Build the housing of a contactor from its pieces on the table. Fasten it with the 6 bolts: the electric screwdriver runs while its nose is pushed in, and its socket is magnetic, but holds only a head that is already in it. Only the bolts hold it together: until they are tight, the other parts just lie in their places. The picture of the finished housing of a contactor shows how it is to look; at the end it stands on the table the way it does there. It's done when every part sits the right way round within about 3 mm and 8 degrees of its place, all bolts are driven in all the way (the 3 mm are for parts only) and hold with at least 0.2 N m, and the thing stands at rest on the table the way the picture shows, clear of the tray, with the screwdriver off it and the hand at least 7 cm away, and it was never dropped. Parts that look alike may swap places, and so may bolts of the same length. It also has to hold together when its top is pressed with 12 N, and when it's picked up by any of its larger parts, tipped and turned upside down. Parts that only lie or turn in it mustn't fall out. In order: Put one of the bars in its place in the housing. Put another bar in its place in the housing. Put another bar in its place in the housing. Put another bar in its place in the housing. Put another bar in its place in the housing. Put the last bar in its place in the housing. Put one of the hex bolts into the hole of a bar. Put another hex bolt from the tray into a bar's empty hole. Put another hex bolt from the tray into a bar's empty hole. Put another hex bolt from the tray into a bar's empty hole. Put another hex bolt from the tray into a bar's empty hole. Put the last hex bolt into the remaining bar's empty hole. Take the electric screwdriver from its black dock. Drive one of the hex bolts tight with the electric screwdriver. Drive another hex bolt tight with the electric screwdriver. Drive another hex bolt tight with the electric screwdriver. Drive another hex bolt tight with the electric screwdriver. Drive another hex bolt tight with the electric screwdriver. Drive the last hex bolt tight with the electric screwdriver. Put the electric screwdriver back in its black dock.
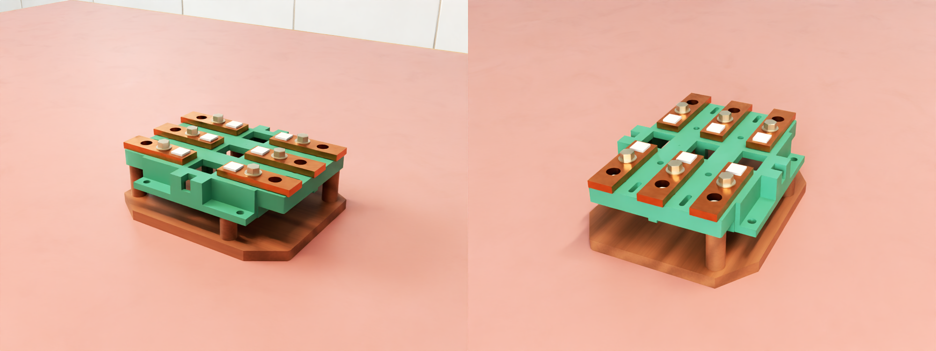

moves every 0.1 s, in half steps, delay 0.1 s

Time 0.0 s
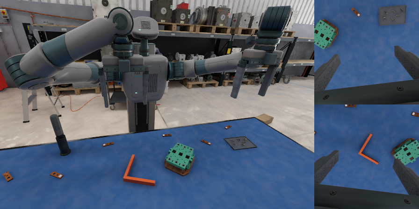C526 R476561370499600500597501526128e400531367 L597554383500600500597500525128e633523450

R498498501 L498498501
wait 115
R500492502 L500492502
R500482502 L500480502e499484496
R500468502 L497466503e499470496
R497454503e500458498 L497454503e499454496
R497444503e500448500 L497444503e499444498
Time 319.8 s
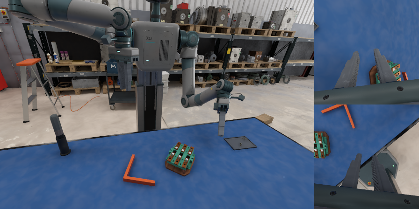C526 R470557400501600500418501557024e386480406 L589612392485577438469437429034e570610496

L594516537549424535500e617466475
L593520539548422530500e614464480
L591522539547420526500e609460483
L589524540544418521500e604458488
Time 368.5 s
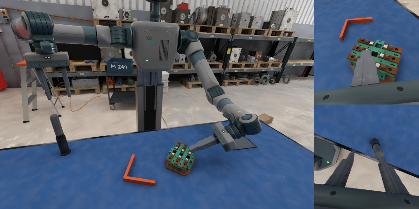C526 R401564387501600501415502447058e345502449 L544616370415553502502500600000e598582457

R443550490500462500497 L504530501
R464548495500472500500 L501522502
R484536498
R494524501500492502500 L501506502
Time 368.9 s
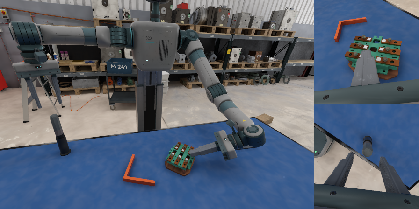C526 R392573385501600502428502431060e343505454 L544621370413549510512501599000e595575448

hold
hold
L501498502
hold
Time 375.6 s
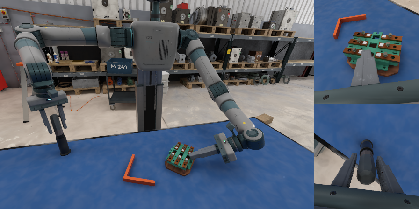C526 R392605384501600501430501428046e345508449 L545624370413548509511501599000e597572447

R502500500e504494493
R501498502500498500503 Le498504500
hold
R501498502500500500495
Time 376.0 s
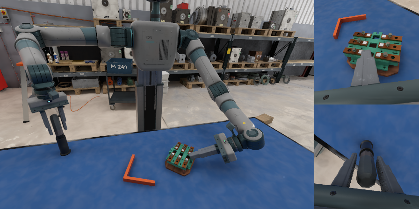C526 R392606384501600501430501428049e345508449 L545624370413548509511501599000e596572447

L501510506
hold
L501508506
R502498500500500500460
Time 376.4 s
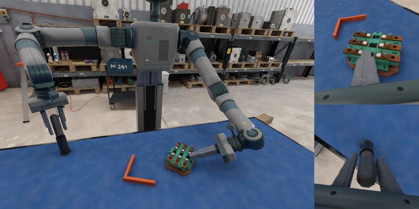C526 R392606385501600501430501428044e345509449 L545624370413548509511502599000e597573447

R502498500500500500460
R502498500500500500490 L501510504
R501498502500500500490
R501498502500500500490
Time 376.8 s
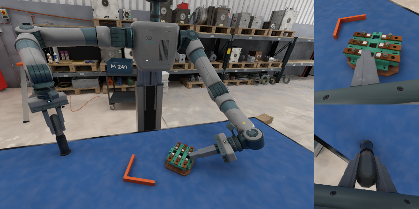C526 R392606384501600501430501428031e345509449 L545624370413548509511502599000e597573447

hold
hold
hold
hold
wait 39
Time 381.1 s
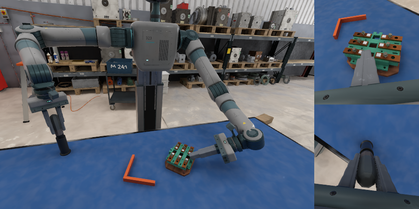C526 R392606384501600501430501428031e345509449 L545624370413548509511501599000e597573446

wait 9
L502508507
hold
hold
hold
L501508504
hold
L501510504
hold
hold
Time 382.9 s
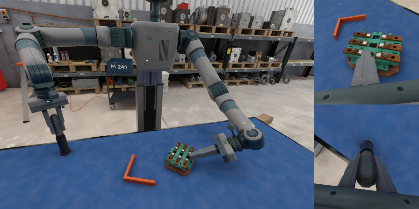C526 R392606384501600501430501428031e345509449 L545624370413548509511501599000e597573447

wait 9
R501496502
R501488502
R501476502
R501452502 L502508507
R502424500
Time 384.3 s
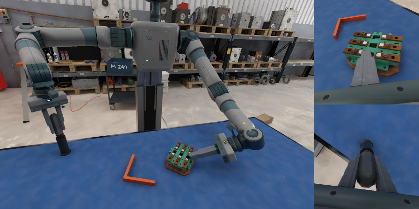C526 R392604385501600501430501428031e345509450 L545624370413548509511501599000e597573447

R502400500
R504382501
R516374502
R531376501
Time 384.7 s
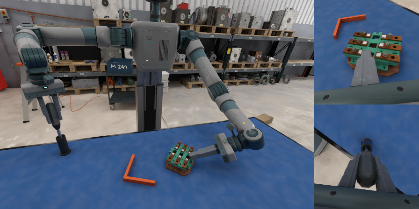C526 R392589384501600501430501428031e344507453 L545624370413548509511501599000e597573447

R557394495e515470463 L501510504
R583414489 Le495498497
R609436483e541458415
R627454479 Le500508500
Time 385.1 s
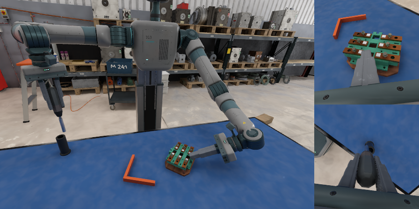C526 R402573383501600501430501428031e345504449 L545624370413548509511502599000e596572446

R635464478e563450396
R641474479 Le500514502
R641476481e579450396
R640480485
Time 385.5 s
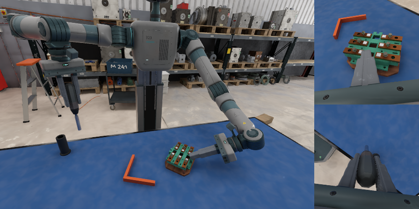C526 R423568379501600501430501428031e354498433 L545624370413548509511501599000e597572446

R638484482 L501508506
R639488478
R639492478e607470407
R641492479
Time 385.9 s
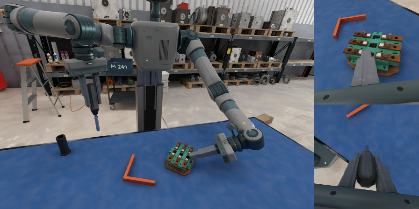C526 R445566376501600501430501428031e368492417 L545624370413548509511501599000e596573447

R644492482
R644490484
R644492484
R642494485e629486435
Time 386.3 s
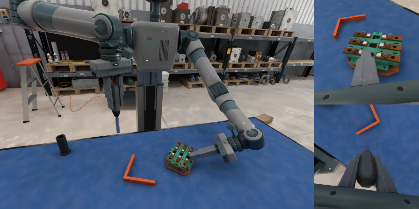C526 R468565372500600501430501428031e386488403 L545624370413548509511501599000e597573447

R644498486
R644500484
R644504482
R645508480 L502510507
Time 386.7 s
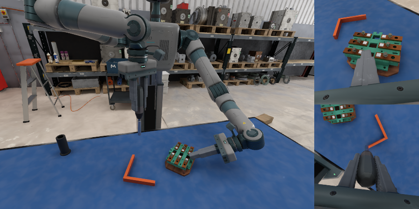C526 R491565369500600501430501428031e407486393 L545624370413548509511502599000e597573447

R645512480e644508467
R643514479
R639518478 L501510506
R637526480
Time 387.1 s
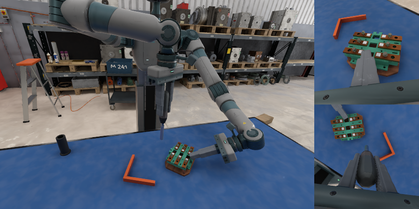C526 R514568366500600502430501428031e430487388 L545624370413548509511502599000e597573447

R628540482
R615554485
R589570489 L501508506
R560580492
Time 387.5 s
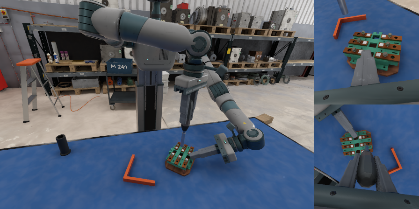C526 R535575363500600502430501428031e452492386 L545624370413548509511502599000e596572447

R532580495 L499508506
R513570499
R500550500
R498532501
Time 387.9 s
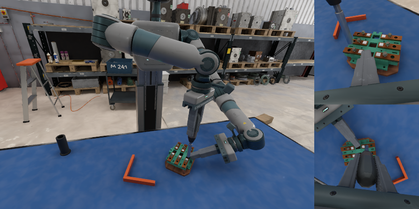C526 R541587362501600501430501428031e461500387 L545624370413548509511502599000e597573447

hold
hold
hold
hold
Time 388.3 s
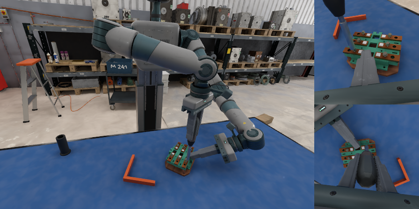C526 R541590362501600501430501428031e461503386 L545624370413548509511502599000e597573447

R498498501
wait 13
R498498501
R495504503
R493510504
R493514504
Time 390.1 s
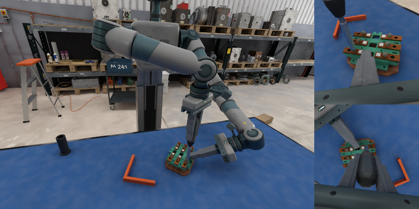C526 R540591362501600501430501428031e461503386 L545624370413548509511502599000e597573447

R495518505
R495522503
R497522503
hold
